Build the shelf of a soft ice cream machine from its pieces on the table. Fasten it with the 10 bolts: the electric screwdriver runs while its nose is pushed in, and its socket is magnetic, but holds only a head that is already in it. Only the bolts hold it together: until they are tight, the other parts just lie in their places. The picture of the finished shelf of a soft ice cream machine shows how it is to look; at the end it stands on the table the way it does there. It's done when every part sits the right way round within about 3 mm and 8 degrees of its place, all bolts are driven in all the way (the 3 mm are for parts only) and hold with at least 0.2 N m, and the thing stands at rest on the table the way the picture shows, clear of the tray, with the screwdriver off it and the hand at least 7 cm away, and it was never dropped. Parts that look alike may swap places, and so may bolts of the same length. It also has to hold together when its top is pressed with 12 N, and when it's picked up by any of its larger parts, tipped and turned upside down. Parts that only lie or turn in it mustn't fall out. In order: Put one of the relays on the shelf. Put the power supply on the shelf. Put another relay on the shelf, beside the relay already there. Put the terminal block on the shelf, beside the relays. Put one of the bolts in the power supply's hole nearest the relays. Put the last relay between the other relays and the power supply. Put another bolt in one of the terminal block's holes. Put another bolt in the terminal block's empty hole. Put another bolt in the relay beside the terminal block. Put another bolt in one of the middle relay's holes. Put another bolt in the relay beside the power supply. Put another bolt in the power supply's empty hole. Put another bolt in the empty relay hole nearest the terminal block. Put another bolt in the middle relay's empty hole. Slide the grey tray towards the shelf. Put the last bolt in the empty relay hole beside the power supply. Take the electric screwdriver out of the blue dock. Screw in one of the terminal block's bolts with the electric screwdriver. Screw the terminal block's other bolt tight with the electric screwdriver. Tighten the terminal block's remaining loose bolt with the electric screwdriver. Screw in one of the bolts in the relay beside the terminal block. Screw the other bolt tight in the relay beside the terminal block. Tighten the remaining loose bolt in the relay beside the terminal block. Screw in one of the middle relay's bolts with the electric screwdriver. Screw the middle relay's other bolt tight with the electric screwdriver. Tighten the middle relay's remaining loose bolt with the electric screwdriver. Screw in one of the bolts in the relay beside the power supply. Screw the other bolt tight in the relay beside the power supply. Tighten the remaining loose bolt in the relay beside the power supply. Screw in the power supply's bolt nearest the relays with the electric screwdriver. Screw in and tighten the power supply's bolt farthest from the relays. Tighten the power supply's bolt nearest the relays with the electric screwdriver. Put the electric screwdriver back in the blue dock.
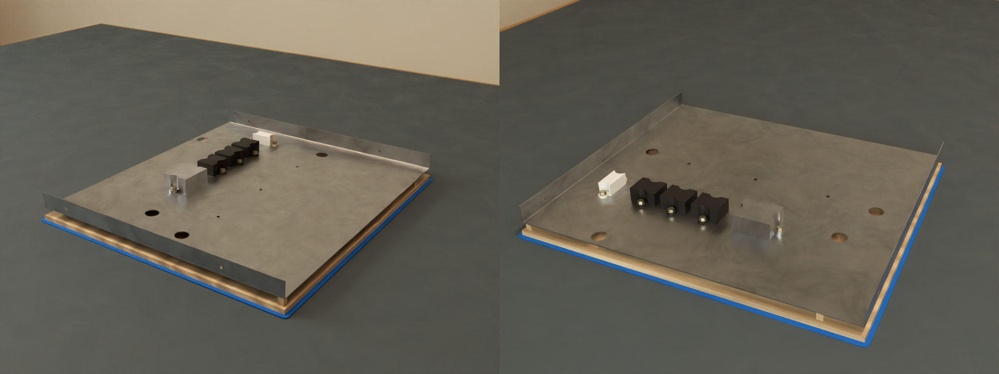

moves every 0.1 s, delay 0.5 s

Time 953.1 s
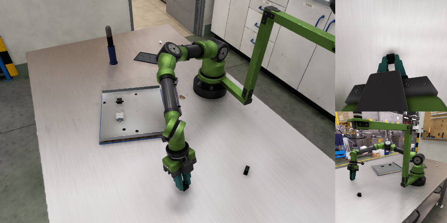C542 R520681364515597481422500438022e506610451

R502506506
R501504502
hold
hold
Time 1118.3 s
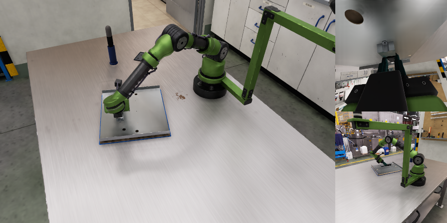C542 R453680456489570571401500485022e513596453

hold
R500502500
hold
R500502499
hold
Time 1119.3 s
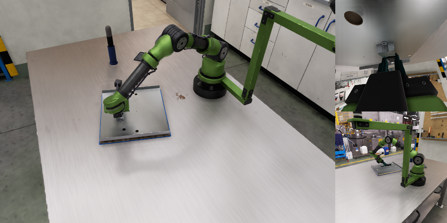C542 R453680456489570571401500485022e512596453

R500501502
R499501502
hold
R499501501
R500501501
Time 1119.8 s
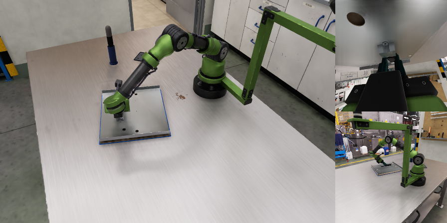C542 R453680456489570570401500485022e513596453

hold
R500501501
hold
hold
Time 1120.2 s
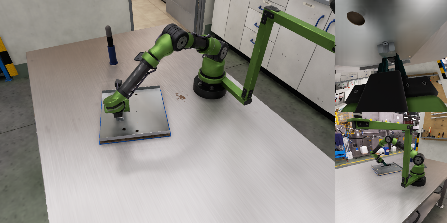C542 R453680456490571570401500485022e512596453

hold
hold
hold
hold
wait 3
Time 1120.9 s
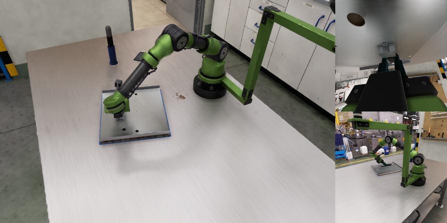C542 R453680456489571570401500485022e512596453

hold
hold
hold
hold
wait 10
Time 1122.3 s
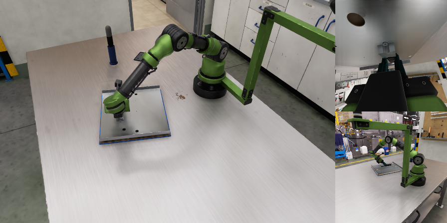C542 R453680456489571570401500485022e512596453

hold
hold
hold
hold
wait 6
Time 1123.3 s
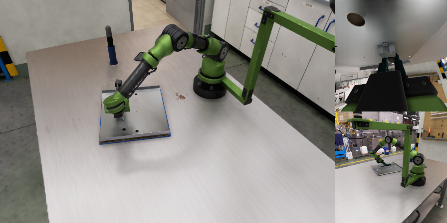C542 R453680456489571570401500485022e512596453

hold
hold
hold
hold
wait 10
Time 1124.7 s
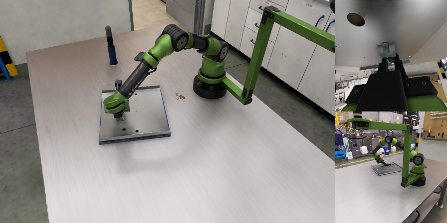C542 R453680456489571570401500485022e512596453

hold
hold
hold
hold
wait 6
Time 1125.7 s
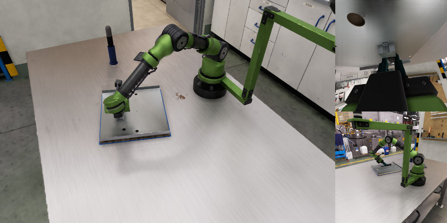C542 R453680456489571570401500485022e512596453

hold
hold
hold
hold
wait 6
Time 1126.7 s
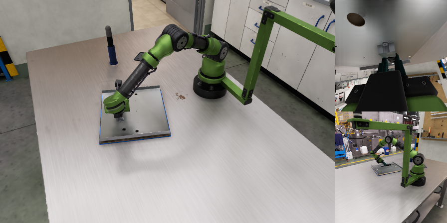C542 R453680456489571570401500485022e512596453

hold
hold
hold
hold
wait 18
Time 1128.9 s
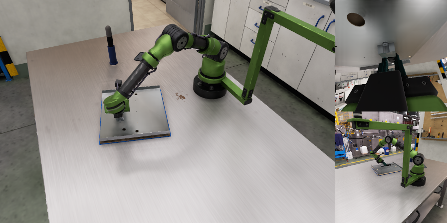C542 R453680456489571570401500485022e512596453

hold
hold
hold
hold
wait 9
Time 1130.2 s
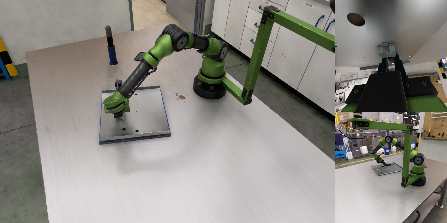C542 R453680456489571570401500485022e512596453

hold
hold
hold
hold
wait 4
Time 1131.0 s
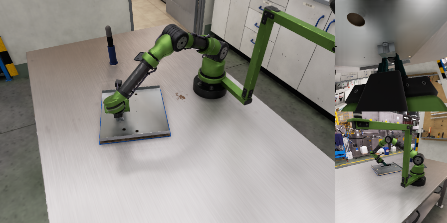C542 R453680456489571570401500485022e512596453

hold
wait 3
R500501501501500500515
R500501501501500500509
R500501501500500500500
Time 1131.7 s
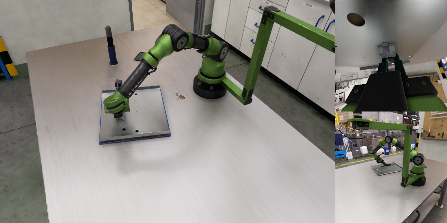C542 R453680456489571570401500485022e512596453

hold
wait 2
R500496500
R500489500
R501484505498504500500
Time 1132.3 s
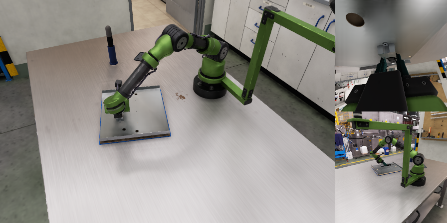C542 R453681456489570570401500485030e512596453

R505483516494513500500
R508484527489521501500
R509486532487526502500
R509488534486528502493
R508491534486529503500
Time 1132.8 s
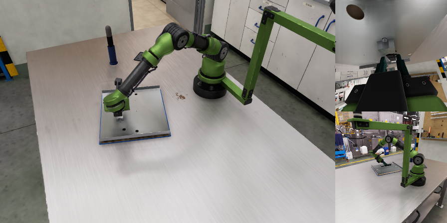C542 R453678457490571570401500486031e513595453

R507492534486529505500
R505494535487529506493
R503496535488529508493
R502497535489528509492
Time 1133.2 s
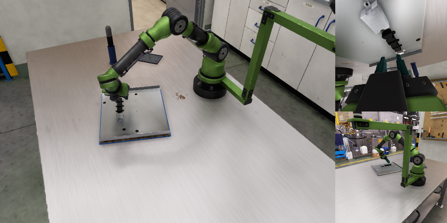C542 R457671468509581558402498518031e512586463

R501498535490528510500
R500498536491529511500
R500498537493529512500
R501499538494528513500
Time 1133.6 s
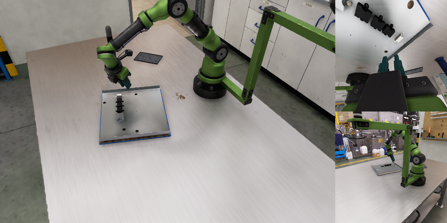C542 R460668483521592532419498559017e513577478

R501499538495528514500
R503499539497528514500
R505499540499528514500
R506499540500529515500
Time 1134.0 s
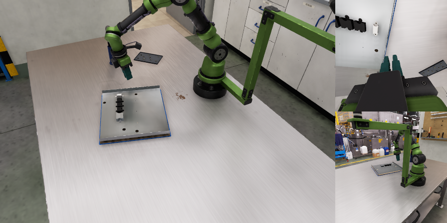C542 R460667497517598512447498585011e517570490

R507499540501529515500
R509500540503528514500
R512500539505528513500
R514501538507528513500
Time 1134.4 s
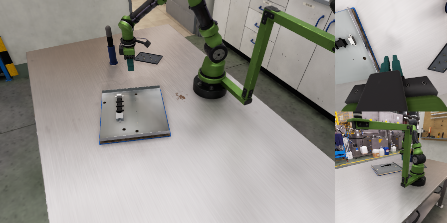C542 R461667514499600502488498599011e524565498

R515501538508529513500
R516503537509529511500
R518504536510529510500
R520504535512529509500
